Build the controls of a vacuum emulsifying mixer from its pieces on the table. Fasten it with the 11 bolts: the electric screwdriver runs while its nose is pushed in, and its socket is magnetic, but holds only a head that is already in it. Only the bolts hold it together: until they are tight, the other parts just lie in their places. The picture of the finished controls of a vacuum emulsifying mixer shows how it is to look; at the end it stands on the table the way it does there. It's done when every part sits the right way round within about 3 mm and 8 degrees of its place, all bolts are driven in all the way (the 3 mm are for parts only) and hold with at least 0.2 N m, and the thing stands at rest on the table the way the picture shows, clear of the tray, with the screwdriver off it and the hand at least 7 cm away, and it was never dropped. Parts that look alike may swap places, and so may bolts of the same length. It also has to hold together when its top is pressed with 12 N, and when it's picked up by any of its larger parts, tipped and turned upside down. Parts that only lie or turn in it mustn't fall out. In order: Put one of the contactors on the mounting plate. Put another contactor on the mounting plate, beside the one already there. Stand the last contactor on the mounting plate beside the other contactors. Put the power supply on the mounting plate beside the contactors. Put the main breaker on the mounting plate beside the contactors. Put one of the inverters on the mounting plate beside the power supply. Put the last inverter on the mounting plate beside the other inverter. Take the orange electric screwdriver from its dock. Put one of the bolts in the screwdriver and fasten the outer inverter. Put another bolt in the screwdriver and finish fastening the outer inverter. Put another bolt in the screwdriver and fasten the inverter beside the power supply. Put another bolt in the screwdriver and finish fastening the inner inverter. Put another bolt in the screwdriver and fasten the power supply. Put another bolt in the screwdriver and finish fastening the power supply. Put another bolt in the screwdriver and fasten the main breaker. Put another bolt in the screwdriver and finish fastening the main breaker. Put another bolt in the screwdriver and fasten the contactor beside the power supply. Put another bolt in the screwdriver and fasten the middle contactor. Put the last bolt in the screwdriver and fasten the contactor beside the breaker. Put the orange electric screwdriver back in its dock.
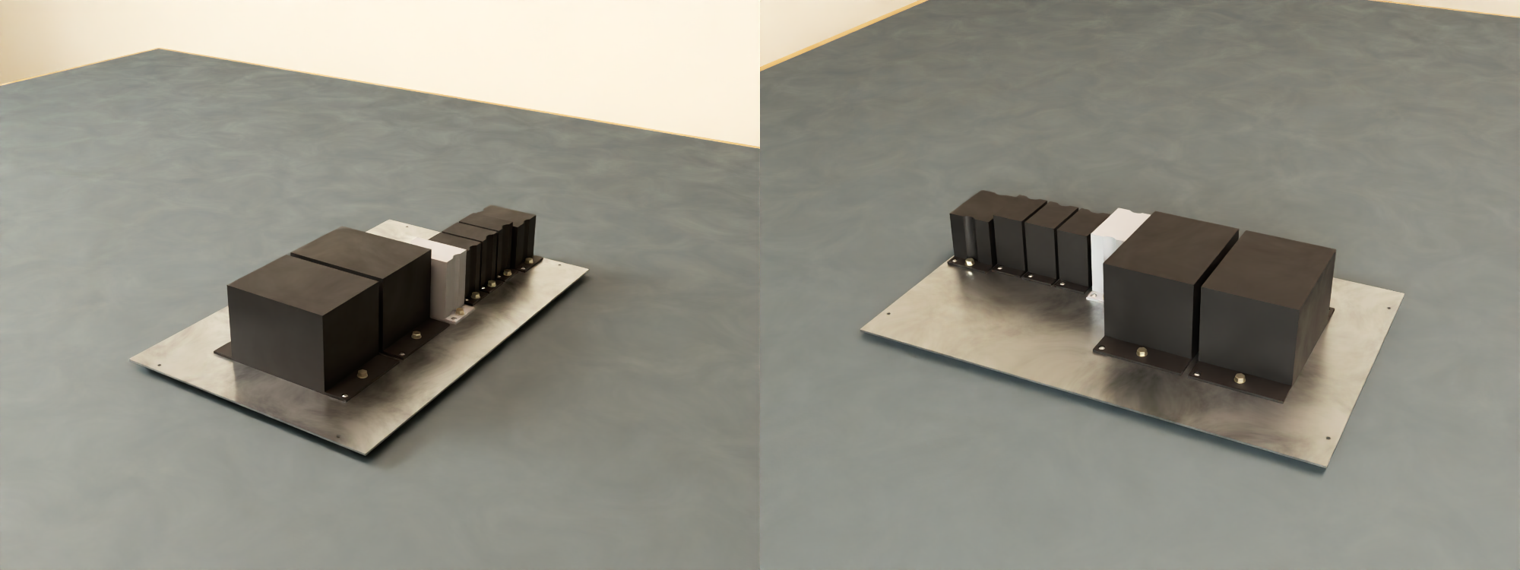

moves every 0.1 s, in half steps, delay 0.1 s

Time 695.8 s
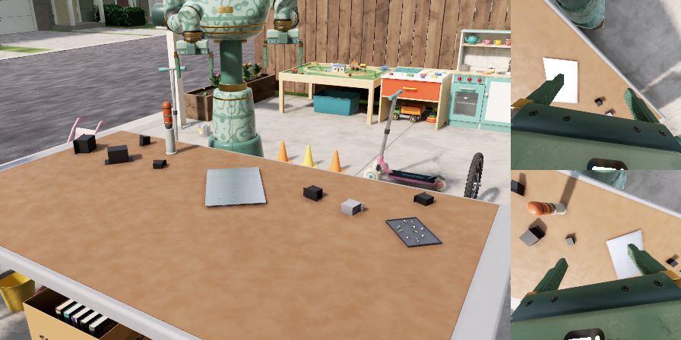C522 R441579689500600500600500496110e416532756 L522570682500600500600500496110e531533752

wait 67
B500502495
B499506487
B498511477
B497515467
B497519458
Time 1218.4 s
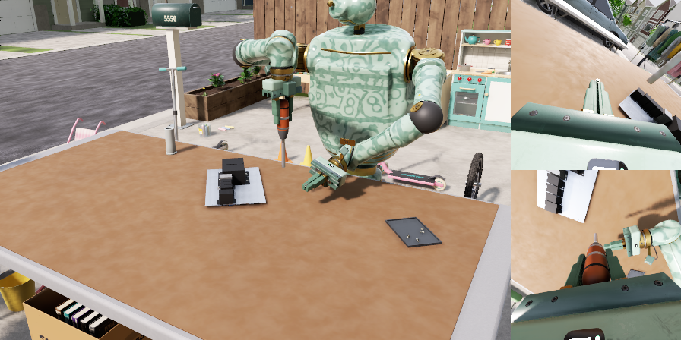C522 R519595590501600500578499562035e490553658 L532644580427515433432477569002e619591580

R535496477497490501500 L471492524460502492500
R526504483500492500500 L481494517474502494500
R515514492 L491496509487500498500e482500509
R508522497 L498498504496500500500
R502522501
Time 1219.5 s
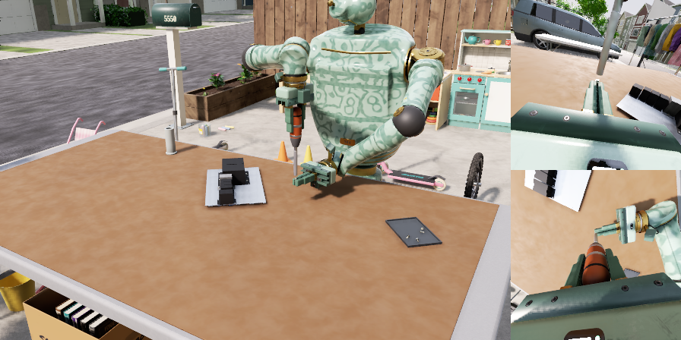C522 R526600585501600500574499568035e498556651 L526642584426500432432500574002e609595586

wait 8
R502500501
R502504501
R501506503
R501506503
R500504500
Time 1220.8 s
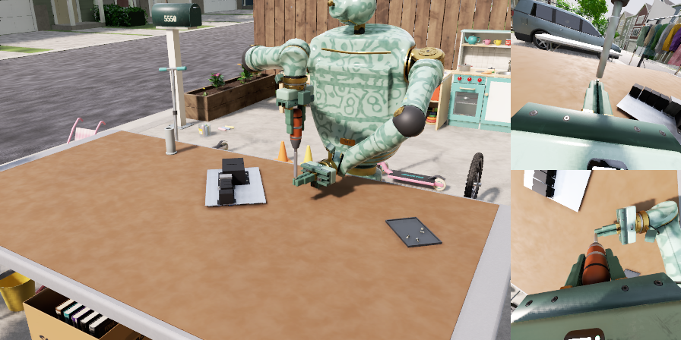C522 R526601585501600500574499568035e497557651 L526642584426500432432500574002e609595586

R500502500
hold
R499498502
R499498502
R500498504
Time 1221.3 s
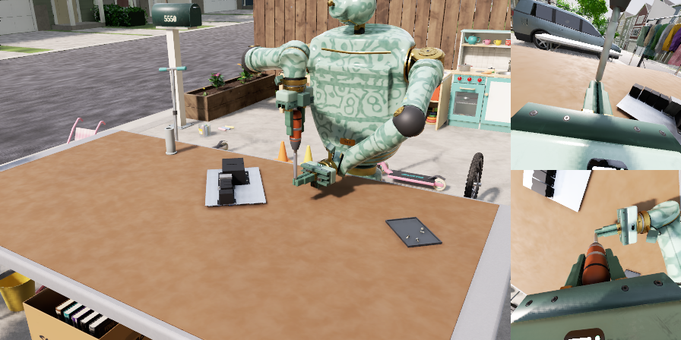C522 R526602585501600500574499568035e497558651 L526642584426500432432500574002e609595586

R502498505
R505498504
R504498502
R504498497
R502498496500504500500
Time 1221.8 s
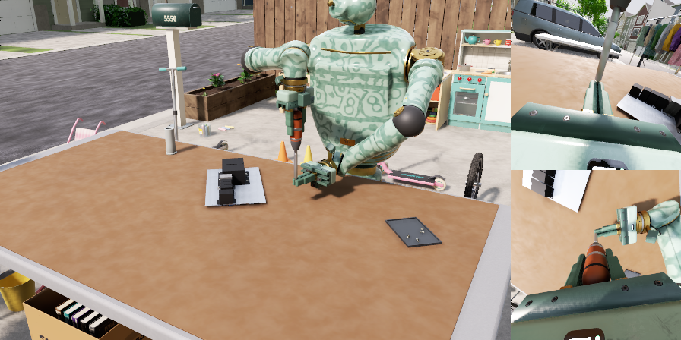C522 R527603586501600499574500568035e497558652 L526642585426500432432500574002e609595586

R500498500500510500500
R500498504498526499500
R500500504500548500500
R501500503500566500500
R502502501500576500500
